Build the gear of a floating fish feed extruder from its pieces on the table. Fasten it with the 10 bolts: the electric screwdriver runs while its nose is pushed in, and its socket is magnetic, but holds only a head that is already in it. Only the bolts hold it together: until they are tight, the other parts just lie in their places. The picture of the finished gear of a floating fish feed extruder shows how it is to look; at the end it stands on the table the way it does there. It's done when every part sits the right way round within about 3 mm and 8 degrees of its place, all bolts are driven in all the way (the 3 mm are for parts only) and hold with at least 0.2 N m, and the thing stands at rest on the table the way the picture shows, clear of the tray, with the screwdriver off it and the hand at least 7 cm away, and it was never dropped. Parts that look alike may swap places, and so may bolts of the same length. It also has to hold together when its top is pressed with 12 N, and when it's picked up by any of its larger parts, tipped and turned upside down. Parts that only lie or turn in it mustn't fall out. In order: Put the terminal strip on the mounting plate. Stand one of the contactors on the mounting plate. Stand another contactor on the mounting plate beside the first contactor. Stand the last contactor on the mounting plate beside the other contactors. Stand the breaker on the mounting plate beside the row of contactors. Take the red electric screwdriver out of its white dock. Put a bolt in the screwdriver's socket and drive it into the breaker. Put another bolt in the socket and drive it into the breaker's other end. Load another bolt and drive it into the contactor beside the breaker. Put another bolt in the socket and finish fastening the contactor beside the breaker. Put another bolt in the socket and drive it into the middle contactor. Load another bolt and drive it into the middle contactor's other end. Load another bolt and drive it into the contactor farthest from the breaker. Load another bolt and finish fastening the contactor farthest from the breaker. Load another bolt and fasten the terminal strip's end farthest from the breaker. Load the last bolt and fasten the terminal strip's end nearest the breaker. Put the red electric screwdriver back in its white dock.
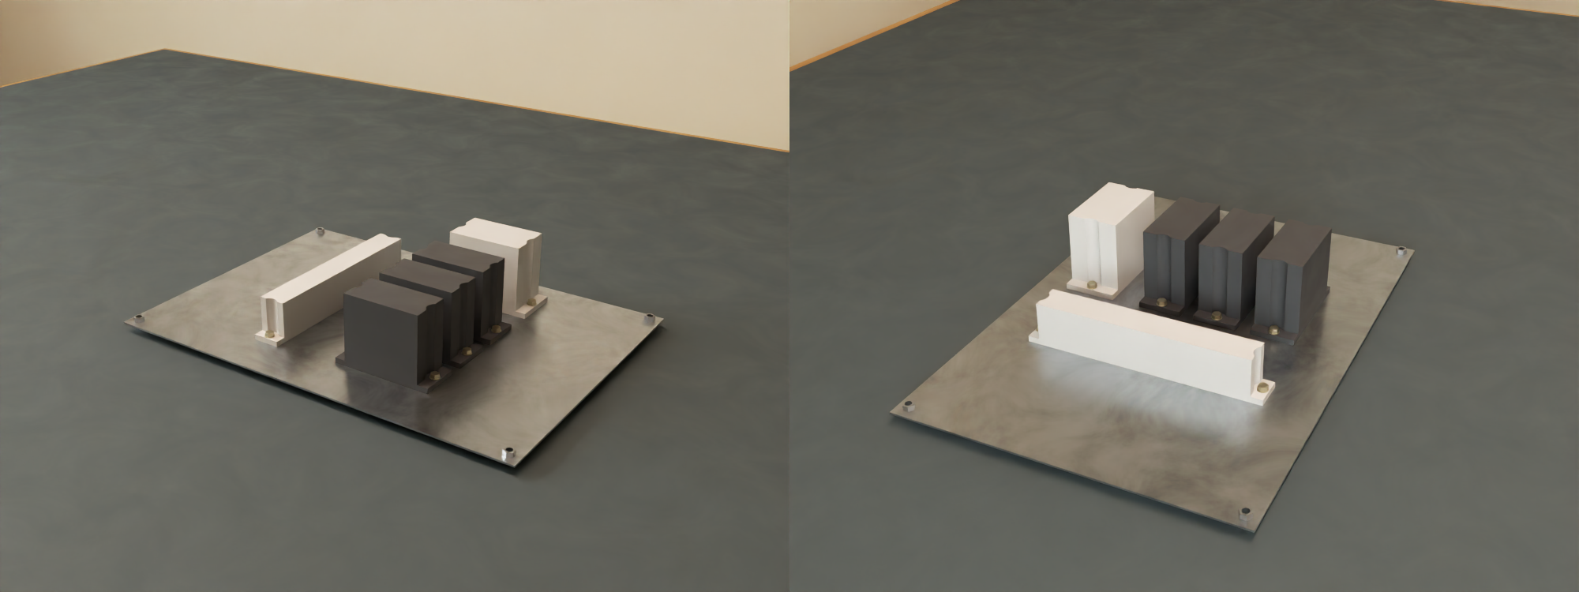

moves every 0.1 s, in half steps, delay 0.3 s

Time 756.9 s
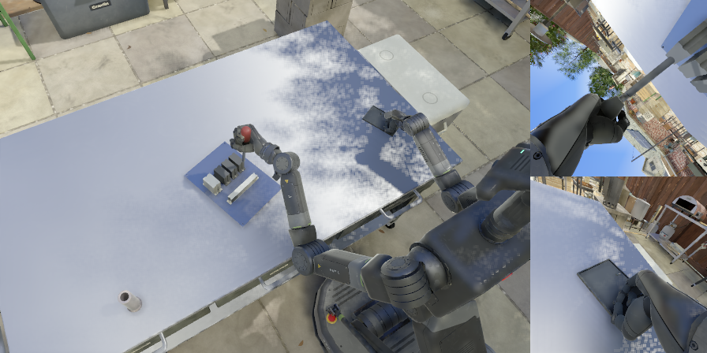C560 R645808495478597508522497598000t518539606i519551608m507543566r490540559l479540553e690787403 L481750432400504500500491400000t535437603i520464570m505465570r491469565l479470563e550775341

Rm500501499
Rr500502499e450510474 Lm500490485
hold
R499496496
R501484496e506498506
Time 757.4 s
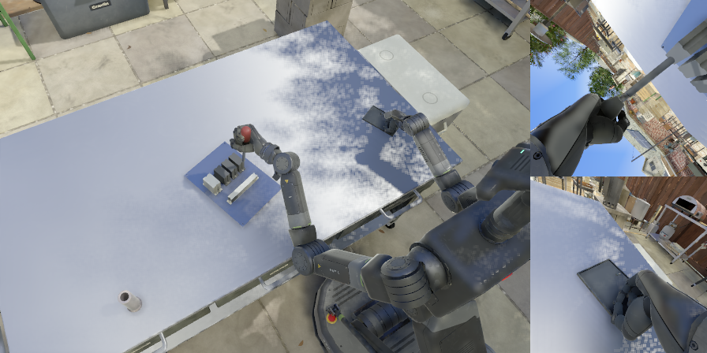C560 R645808495478597508522497598000t518539606i519551608m507545563r490542556l478542551e690787403 L481750432400504500500491400000t535437603i520464570m505465570r491469565l479470563e550775341

R501464492502504501500e518494515
R497444484502510501500e526490524 Ll499489483
R488438462500522500500e522490522 Lr499489491
R478448435500536500500e504496508
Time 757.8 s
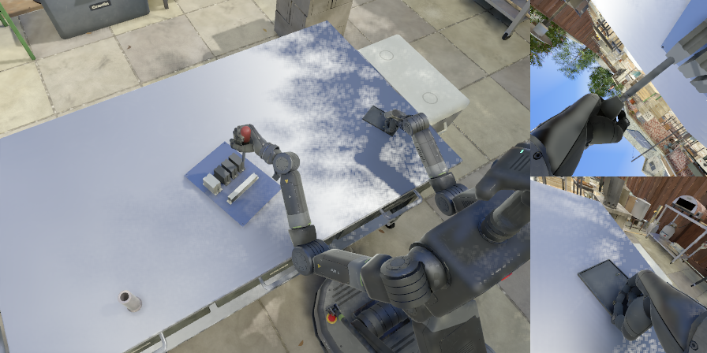C560 R645806494478597508522497597000t518539606i519551608m507545563r490543556l478542551e684788400 L481750432400504500500491400000t535437603i520464570m505465570r491469565l479470563e550775341

R471466414500548500500i501495497e489500496
R466486403500554500500e479502493
R469510407500554500500
R472534416498550499500e458514464
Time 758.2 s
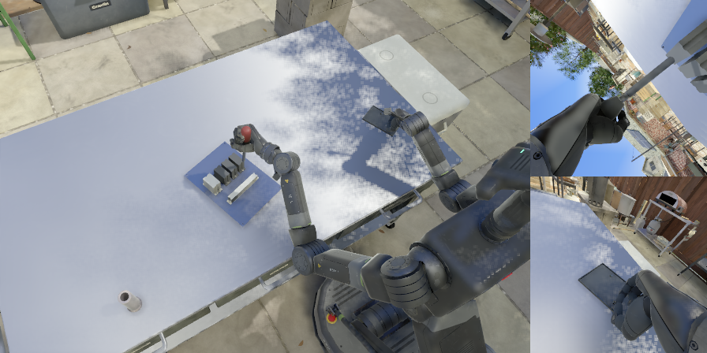C560 R642796486479597512539497592000t518539606i519551608m507545563r490543556l478542551e688786403 L481750432400504500500491400000t535437603i520464570m505465570r491469565l478470563e550775341

R478550435498536499500 Lm500490486
R486554461498520499500
R496548482498510499500
R500534494
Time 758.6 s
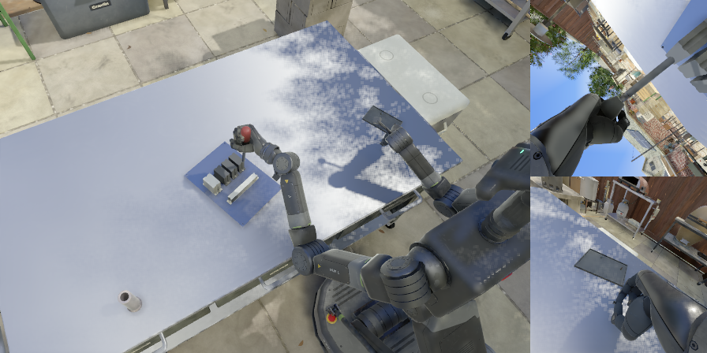C560 R635799469485597519568497573000t518539606i519551608m507545563r490543556l478542551e682788399 L481750432400504500500491400000t535437603i520464570m505465570r491469565l478470563e550775341

R501522498
hold
hold
Rm500500501r499500501
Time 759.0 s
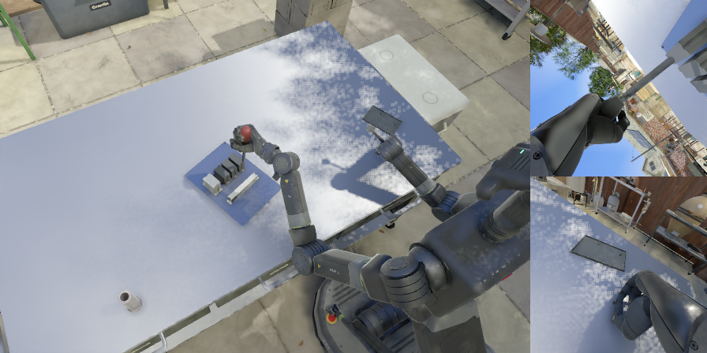C560 R634808465487597519573497568000t518539606i519551608m507545563r490543556l478542551e680790393 L481750432400504500500491400000t535437603i520464570m505465570r491469565l478470563e550775341

Rl500500501
Rm500500502
Rr500500501
Ll500489483
Lr498489490
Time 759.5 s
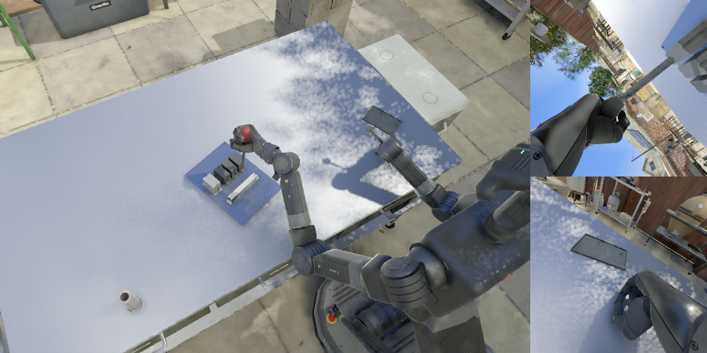C560 R634809465487597519573497568000t517539606i519551608m507545564r490543557l478542552e680790393 L481750432400504500500491400000t535437603i520464570m505465570r491469565l478470563e550775341

Rl501499500
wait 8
Lr499489491
hold
Rt500502499i501497498 Ll499489483
Rt500501500i500499500
Rt500499500i500501500
Rt500498500i499502500
Rt500497500i500503500
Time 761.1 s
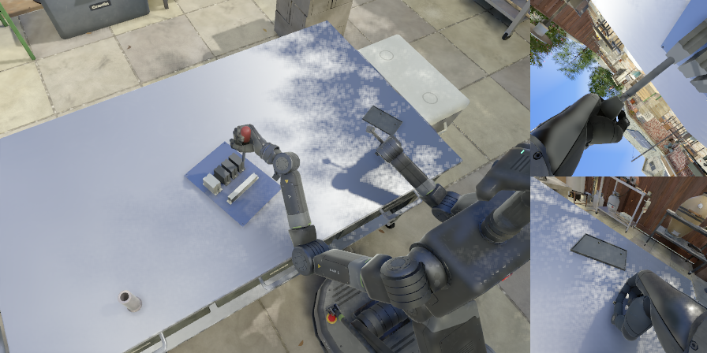C560 R634809465487597519573497568000t517539606i519551608m507545565r490543558l478541552e680790393 L481750432400504500500491400000t535437603i520464570m505465570r491469565l478470563e550775341

Rt500496500i500503500
Rt500491502i499510500m500500502r500500502l500500502
Rt500490503i498511500m500499505r500498504l500499504
Rt500490503i499508500m499499507r500500504l500499503
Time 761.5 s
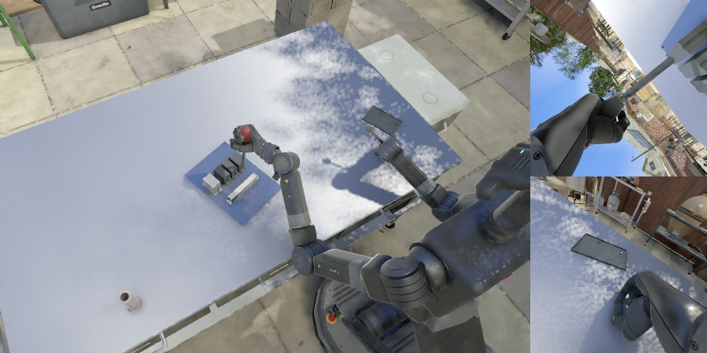C560 R634809465487597519573497568000t517538605i519553608m507545565r490543558l478541552e680790393 L481750432400504500500491400000t535437603i520464570m505465570r491469565l478470563e550775341

Rt500492502i500501500r500498505
R501494498t500493502i500498500m500500504l500500502
R501478498t500495501m500500502r500499503l500500503
R501462498502494501500m500500502r500500502l500500502 Lr499489490
